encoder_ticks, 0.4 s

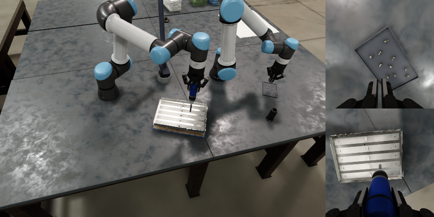R joints 37 13 82 95 90 -112, 449 42 302, -1 -1 -100, 51 86 -1, 38. L joints -72 -9 137 125 90 -137, 289 693 93, -1 -6 -100, 91 42 -3, 5. Camera 1227 -321 1076, -65 16 -74, 24 97 0
2470,2201,2976,3130,3071,768,38,1224,1948,3609,3471,3072,484,5

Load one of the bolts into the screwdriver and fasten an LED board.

2470,2200,2974,3128,3071,768,0,1216,1951,3650,3532,3064,260,8
